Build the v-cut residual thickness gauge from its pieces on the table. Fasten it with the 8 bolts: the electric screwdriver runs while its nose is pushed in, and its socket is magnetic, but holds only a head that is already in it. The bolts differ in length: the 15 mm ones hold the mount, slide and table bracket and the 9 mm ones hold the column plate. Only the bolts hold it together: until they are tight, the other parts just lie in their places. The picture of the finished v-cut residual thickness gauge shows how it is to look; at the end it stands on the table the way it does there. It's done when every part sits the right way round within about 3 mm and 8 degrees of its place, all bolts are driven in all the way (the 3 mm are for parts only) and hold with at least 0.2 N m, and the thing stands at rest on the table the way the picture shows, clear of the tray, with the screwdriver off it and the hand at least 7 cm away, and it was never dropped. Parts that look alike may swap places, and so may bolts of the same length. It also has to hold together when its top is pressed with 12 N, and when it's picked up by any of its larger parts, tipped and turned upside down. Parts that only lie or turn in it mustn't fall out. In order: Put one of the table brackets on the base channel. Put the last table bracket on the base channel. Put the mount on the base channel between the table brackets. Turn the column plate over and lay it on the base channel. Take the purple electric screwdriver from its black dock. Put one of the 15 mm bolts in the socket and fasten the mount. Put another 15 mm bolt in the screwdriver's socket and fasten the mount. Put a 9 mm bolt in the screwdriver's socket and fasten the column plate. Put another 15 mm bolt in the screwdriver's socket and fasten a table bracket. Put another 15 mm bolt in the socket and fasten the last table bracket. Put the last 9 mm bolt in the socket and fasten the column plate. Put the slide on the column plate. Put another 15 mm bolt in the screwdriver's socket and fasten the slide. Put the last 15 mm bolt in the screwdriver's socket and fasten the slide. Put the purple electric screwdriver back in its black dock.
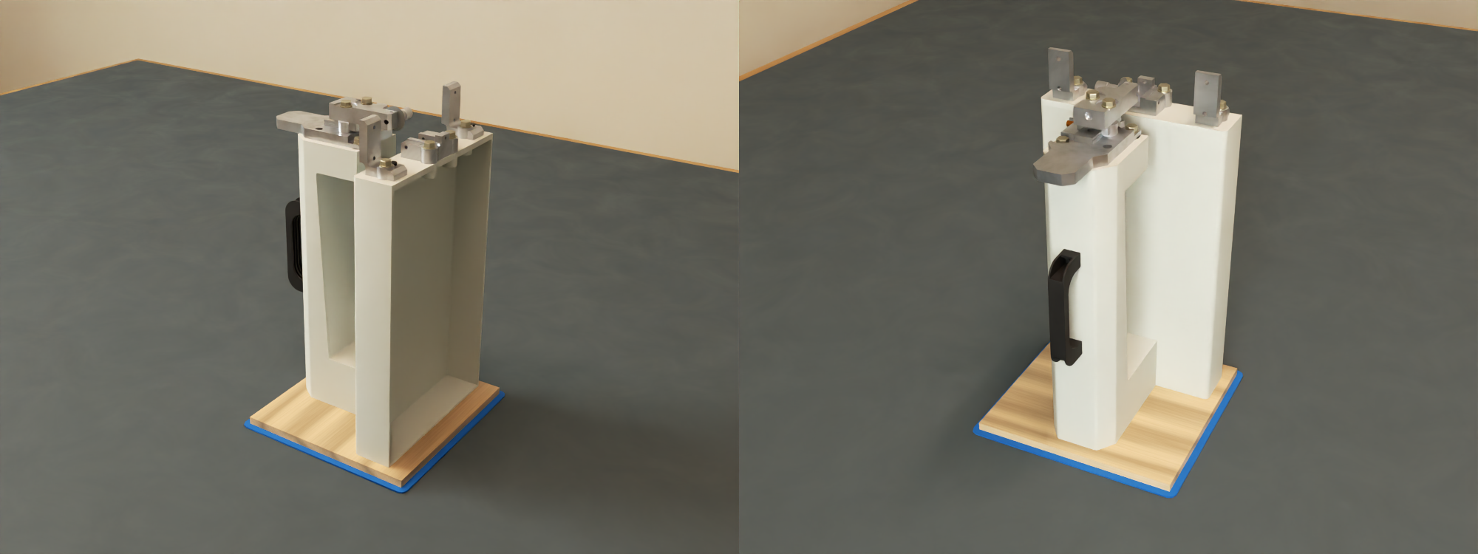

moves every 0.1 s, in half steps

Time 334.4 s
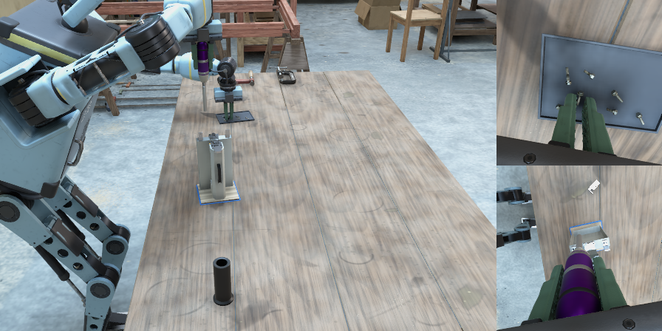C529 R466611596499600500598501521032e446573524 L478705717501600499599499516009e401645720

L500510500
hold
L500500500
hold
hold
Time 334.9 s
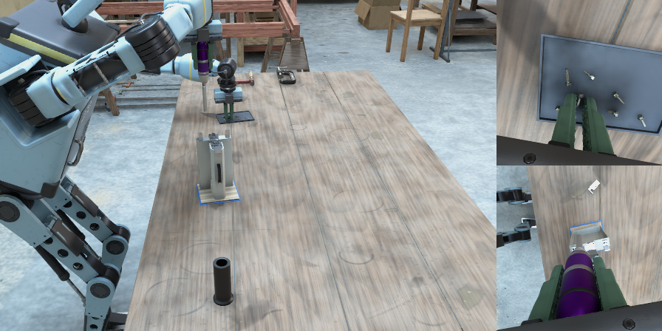C529 R466611596499600500598501521032e446573524 L478706717501600499599499516009e401645720

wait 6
L500500500500500500491
hold
hold
hold
hold
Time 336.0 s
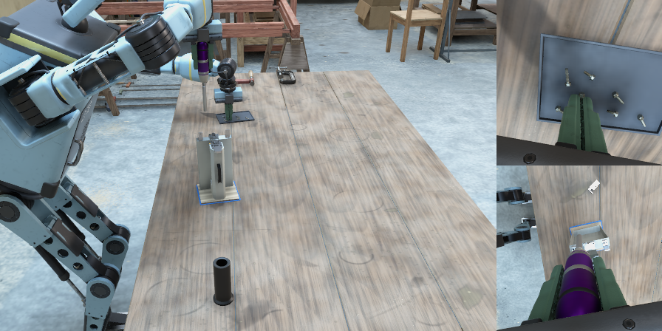C529 R466611596499600500598501521032e446573524 L478706717501600500599500516001e401645720

hold
hold
hold
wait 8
L498498500500500500508
L500488498
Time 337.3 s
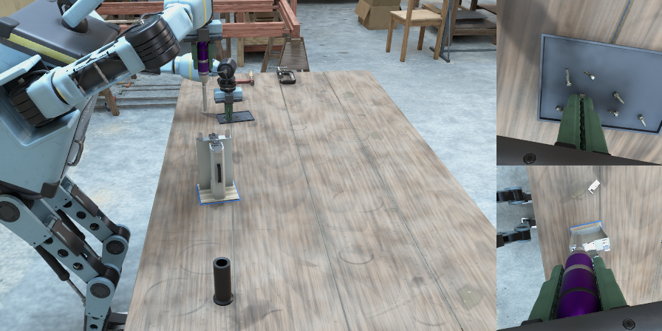C529 R466611596499600500598501521032e446573524 L478706717501600500599500516002e401645720

L500474498
L499468486496508498500
L495468470492516494500
L492470444489530488500
L489468419485542483500
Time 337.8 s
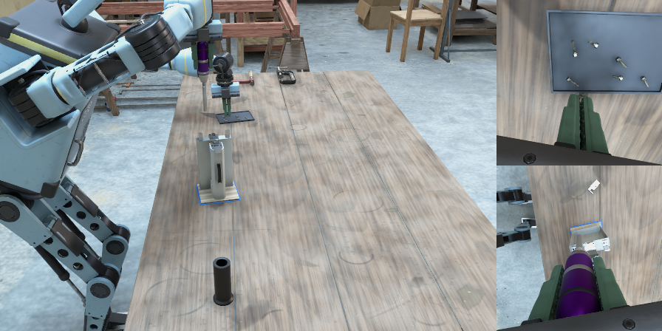C529 R466611596499600500598501521032e446573524 L477697708507600493600493500002e398643723

L490466405481550477500
L488464399479556471500
L488464395479562465500
L488462395482564461500
L490462398484562457500
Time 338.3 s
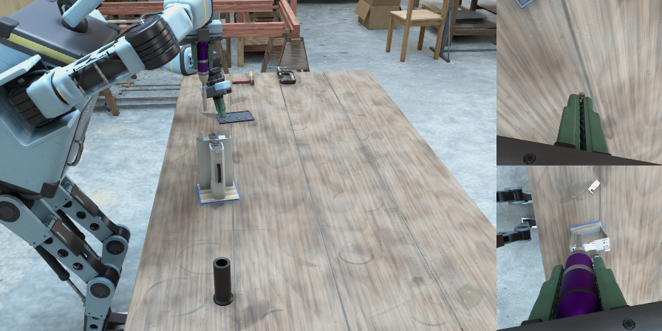C529 R466611596499600500598501521032e446573524 L474688681525592468579462453002e389642727

L490462400486562453500
L490462401488560449500
L490460403492556446500
L490460407494552442500
L490460407497550438500
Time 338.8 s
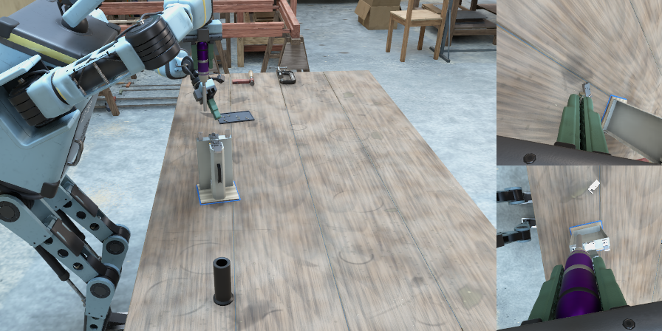C529 R466611596499600500598501521032e446573524 L471678657541574447527434429002e383644727

L490460407499548436500
L490460405501544434500
L488460403503538432500
L486458403503534430500
L484456401505530428500
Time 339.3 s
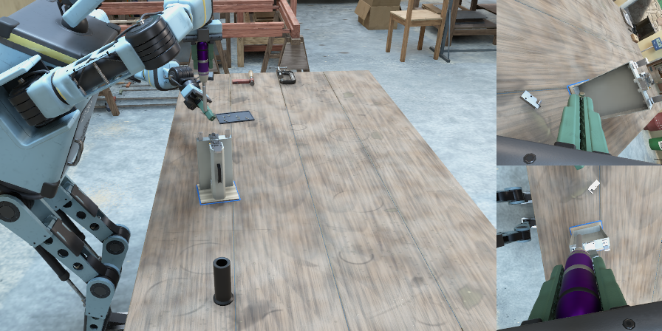C529 R466611596499600500598501521032e446573524 L468666630555542428452445432002e382653723

L482458399507524428500e510556458
L482456399507520430500
L484454403507516434500
L490458409506510442500
L499464420506506452500
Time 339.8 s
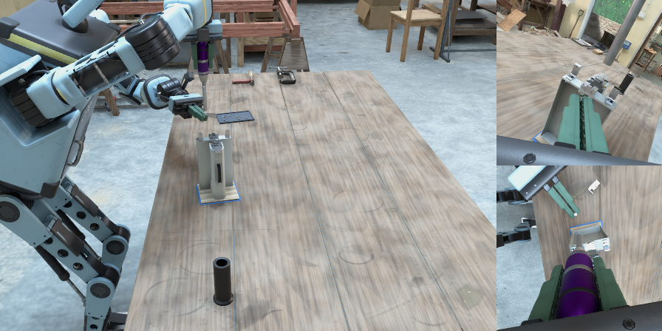C529 R466611596499600500598501521032e446573524 L464655604560512421422489439002e385669708

L509476438505504468500
L514484457503502482500e518530447
L511492476500500492500
L504498492
hold
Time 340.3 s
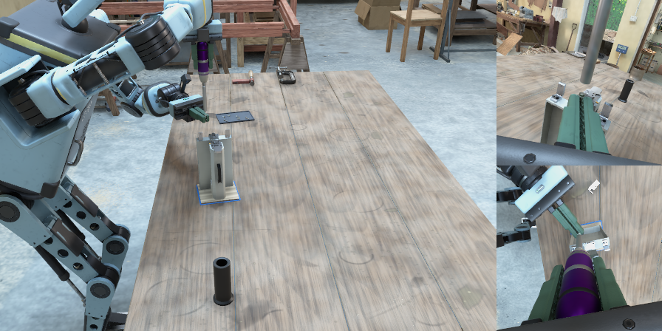C529 R466611596499600500598501521032e446573524 L466652596560506421420500439002e389677696

hold
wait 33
R500500500
R500508502
R498514502
R498514502
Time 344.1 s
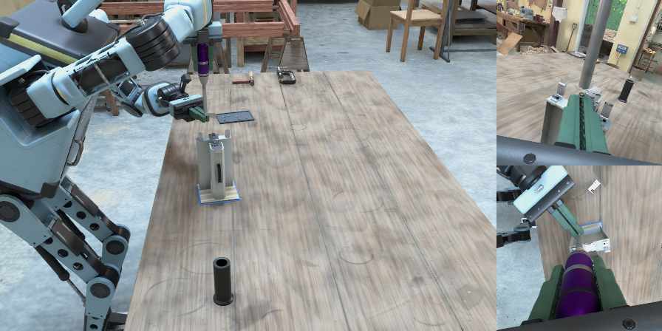C529 R466613597499600500598501521032e447574524 L466652596560506421420500439002e389677696

R500508500
R500508500
R500510500
R500512500
R500512498 L500494500500500498508
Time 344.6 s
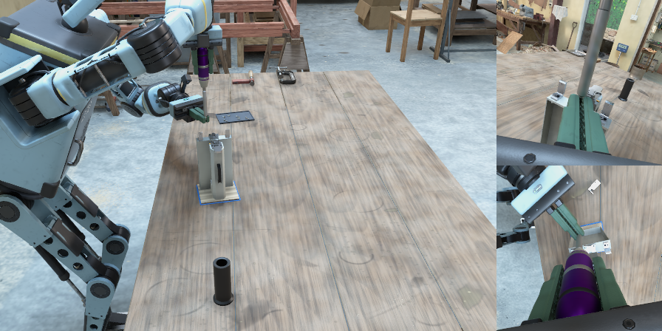C529 R466615597499600500598501521032e447575523 L466652596560507421420500439002e389676696

R500514500
R500514500
hold
R500506500
R500496500
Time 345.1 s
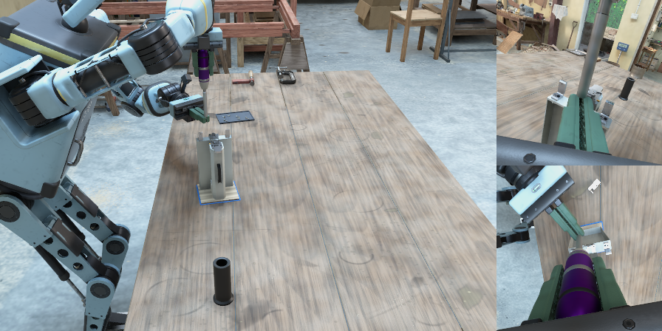C529 R466616596499600500598501521032e447575523 L466652596560507421420500439003e389676696

R500490500 L500496498
L500498500498500500500
L498500500
hold
hold
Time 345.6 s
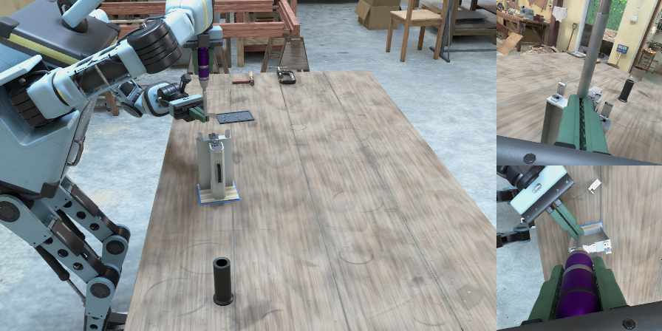C529 R466615596499600500598501521032e447575523 L466652596561506421421500439002e389677696

hold
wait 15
L500500500500500500514
L500500500500500500507
R498498500
hold
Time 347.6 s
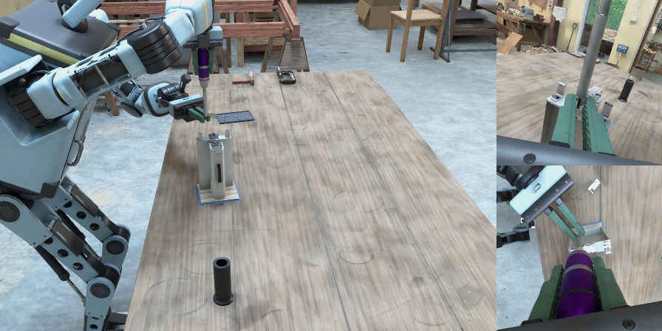C529 R466615596499600500598501521032e447575523 L466652596561506421421500439009e389677696

L498500504
L489502516
L481504529
L480508541502500506500
R502498498 L488514556505500512500
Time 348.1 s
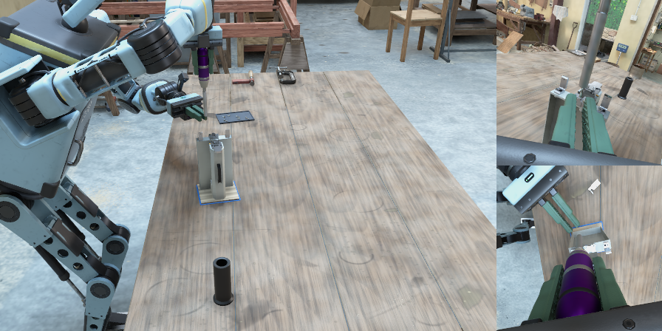C529 R466615597499600500598501521032e447575523 L463652601561507421421499439009e385674702

R513500487 L503524576507498522500
R525504473 L516536593511496532500e494412588
R538510464 L522540599512496539500
R540514460 L526540605514494543500
R527520471 L526542605516490545500
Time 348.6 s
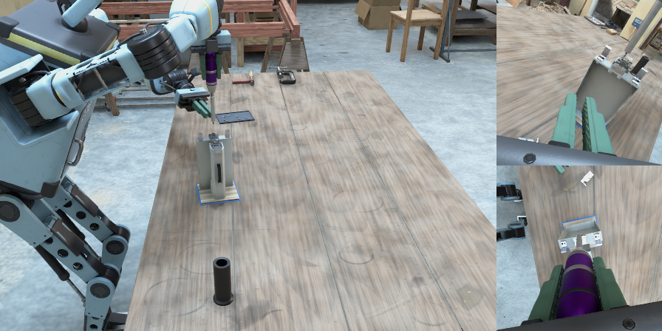C529 R472617591499600500598501521032e448577518 L466660623558529424424484437009e383651723

R513522485 L524540605518488545500
R504514494 L522540605518486547500
L522540605518484547500
L524540605520480545500
L524538607522478545500
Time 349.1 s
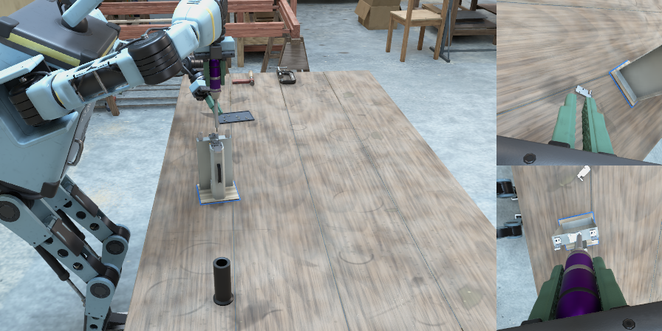C529 R475621587499600500598501521032e448579516 L473672654545566440447466422009e384638730

L523536609524476545500
L521536609526476543500
L522538607526474541500
L522538607526472537500
L519538609529474535500
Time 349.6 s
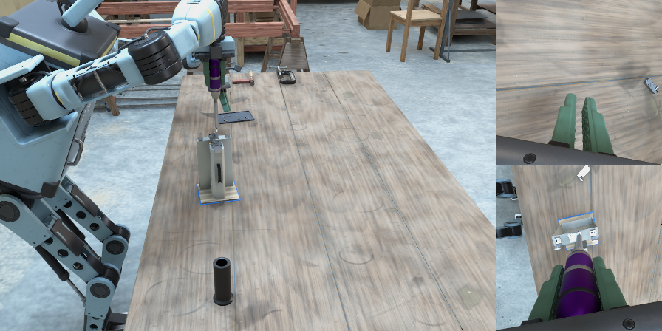C529 R475621587499600500598501521032e448579516 L479682683525591466481471406009e393636728

L519536611529474533500
L521534609529474529500
L520536605527476525500
L518540593525478519500
L515544575521482515500
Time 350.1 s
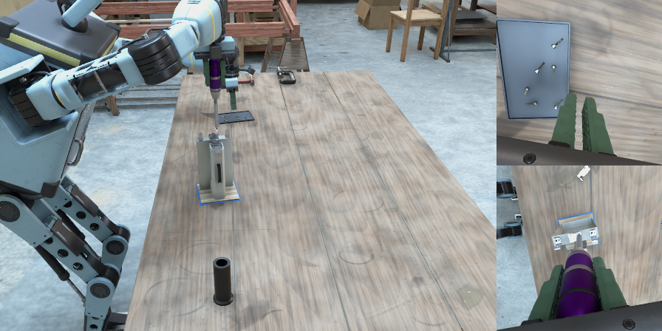C529 R475621587499600500598501521032e448579516 L484691711505600492508492401009e404637722

L510544546516490511500
L507540522510496504500
L504524508506498500500
hold
hold
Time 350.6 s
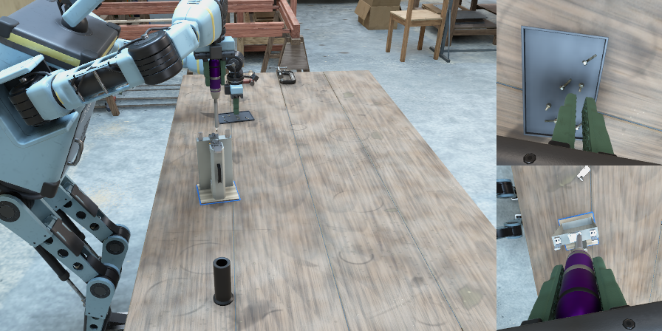C529 R475621587499600500598501521032e448579516 L485699718500600500514500401009e408639719

hold
R500500500
hold
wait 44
R500500500
R498504500
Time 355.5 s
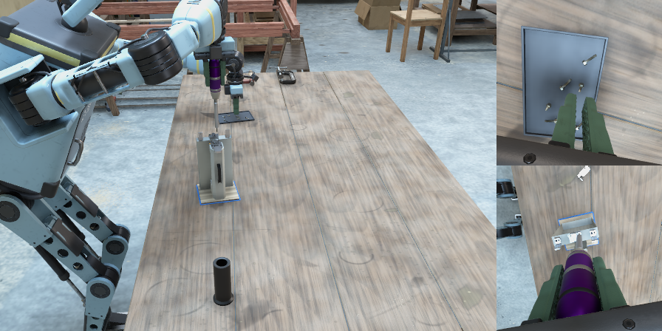C529 R475621587499600500598501521032e448579516 L485699718500600500514500401009e408639719

R498508500
R498508502
hold
R500500502
R500500500 L500500500
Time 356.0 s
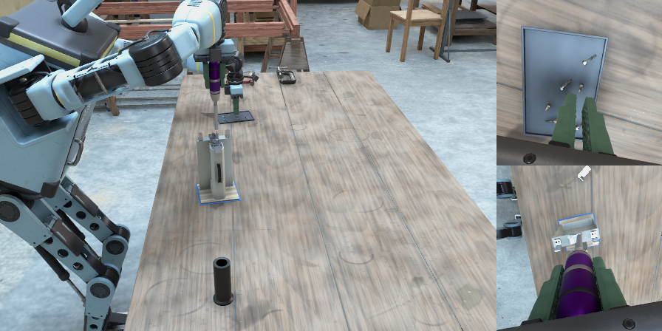C529 R475623588499600500598501521032e448580516 L485699718500600500514500401009e408639719

R500504498
R500504498
R500498500
R500498500
hold
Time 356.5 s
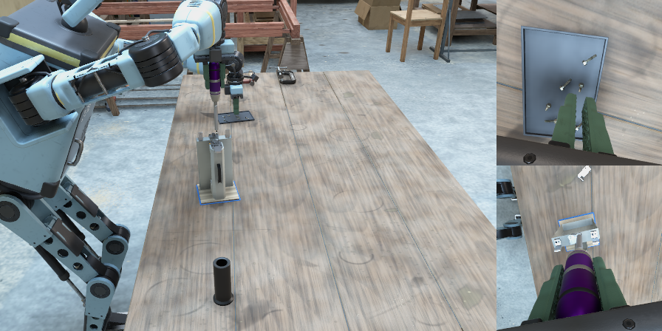C529 R475623588499600500598501521032e449580516 L485699718500600500514500401009e408639719

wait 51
R502498500
hold
hold
R500500500
R500502500
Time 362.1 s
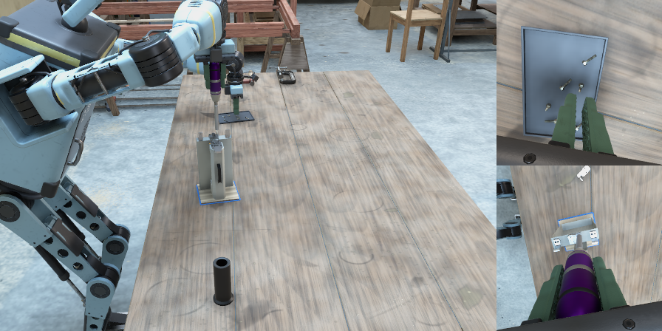C529 R475623588499600500598501521032e449580516 L486699718500600500514500401009e408639719

R500502500
R498504500
R498504500
R500504498
R500504500
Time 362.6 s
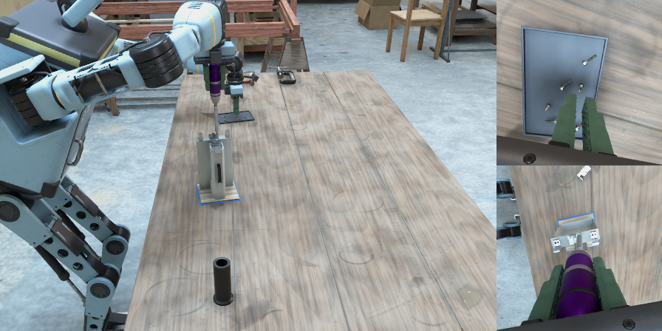C529 R475624587499600500598501521032e449581516 L486699718500600500514500401009e408639719

R500504500
R500502500
R500500500
hold
hold
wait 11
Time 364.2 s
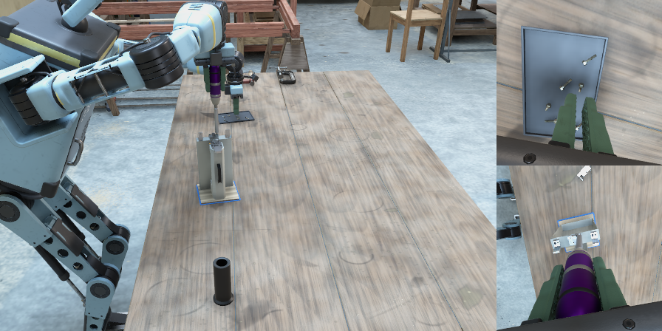C529 R475625587499600500598501521032e449581516 L485699718500600500514500401009e408639719

hold
hold
hold
hold
hold
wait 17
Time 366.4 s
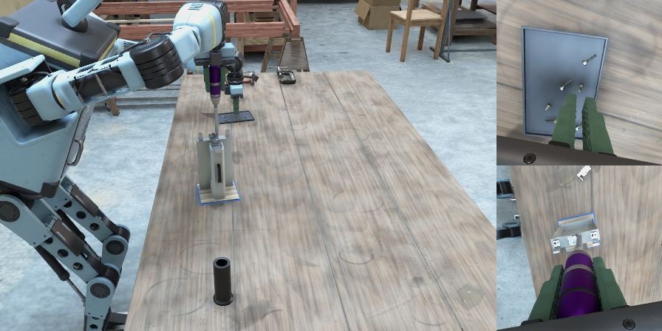C529 R475625587499600500598501521032e449581516 L486699718500600500514500401009e408639719

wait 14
R500502500
R500506502
R500510502
R498514502
R498514502
hold
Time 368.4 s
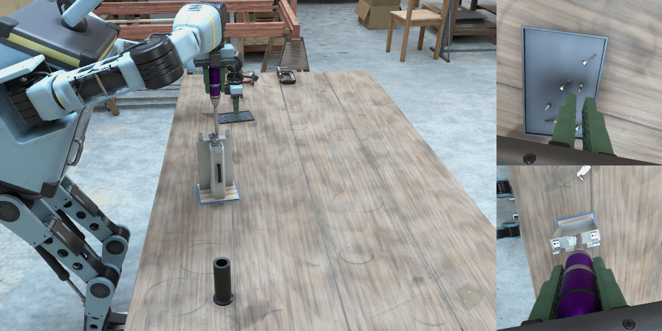C529 R475626588500600500598500521032e449582516 L485699718500600500514500401009e408639719

hold
R500510502
hold
R500510500
hold
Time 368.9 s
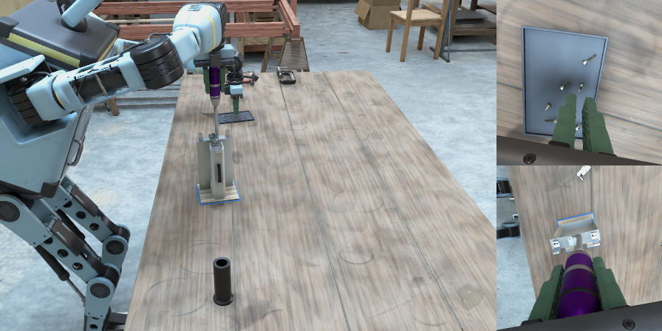C529 R475626588500600500598500521032e449582516 L485699718500600500514500401009e408639719

R500510500
hold
hold
hold
hold
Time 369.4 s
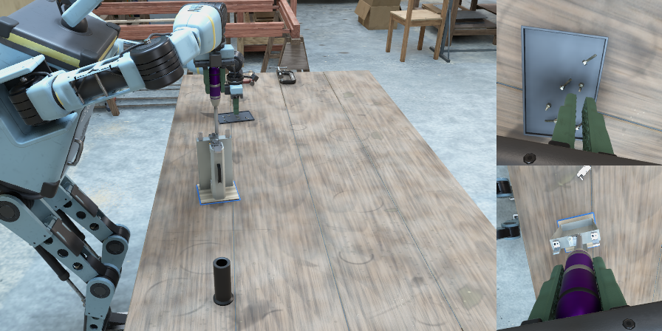C529 R475626588500600500598500521032e449582516 L485699718500600500514500401009e408639719

R500510500
hold
hold
hold
hold
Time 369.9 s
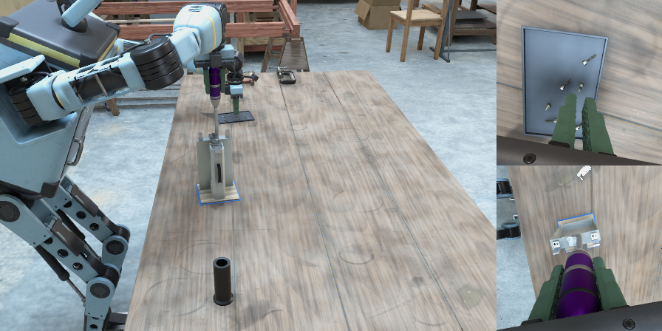C529 R475627588500600500598500521032e449582516 L485699718500600500514500401009e408639719

R500510502
hold
hold
R500510500
hold
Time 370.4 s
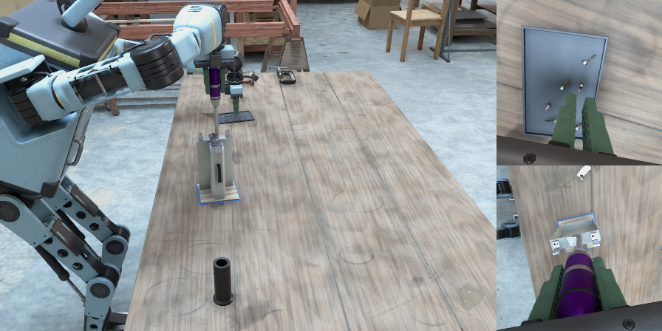C529 R475627588500600500598500521032e449582516 L485699718500600500514500401009e408639719

hold
R502510500
hold
R500510500
hold
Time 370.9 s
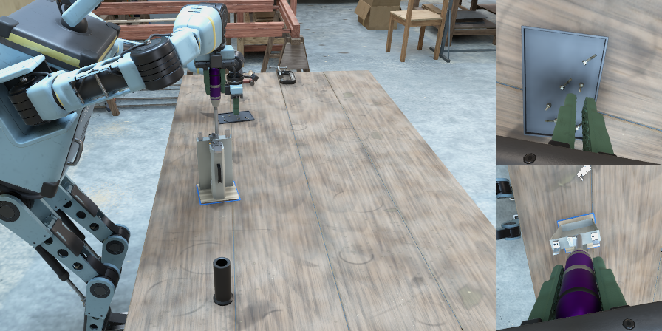C529 R475627588499600500598501521032e449582516 L485699718500600500514500401009e408639719

hold
hold
hold
hold
hold
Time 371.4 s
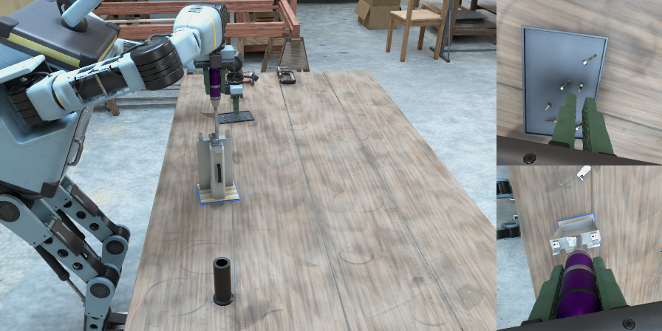C529 R475627588499600500598500521032e449582515 L485699718500600500514500401009e408639719

R500510500
hold
R500510500
hold
hold
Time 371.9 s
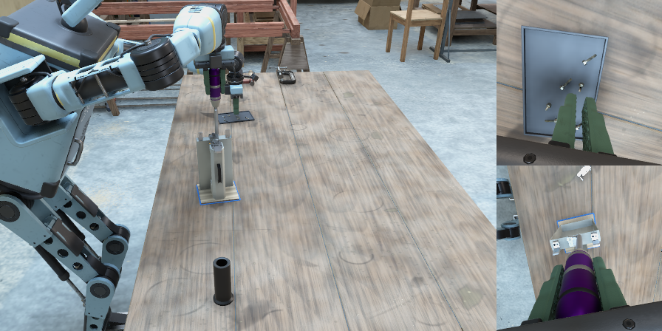C529 R475627588500600500598500521032e449582515 L485699718500600500514500401009e408639719

R500510500
R500512500
hold
hold
hold
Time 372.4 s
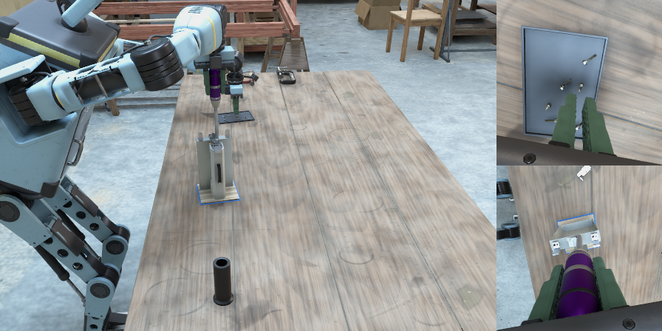C529 R475628588500600500598500521032e449583515 L485699718500600500514500401009e408639719

hold
hold
hold
hold
hold
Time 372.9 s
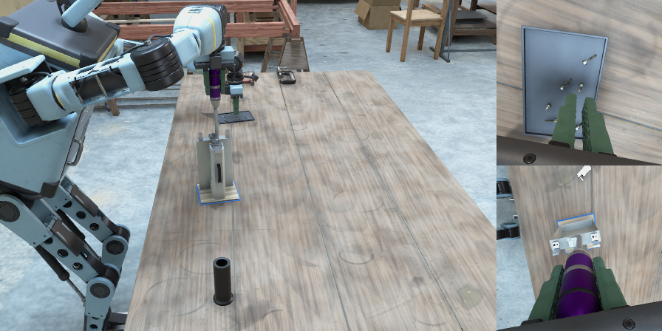C529 R475628588500600500598500522032e449583515 L485699718500600500514500401009e408639719

hold
hold
hold
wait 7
R500506500
R500496500
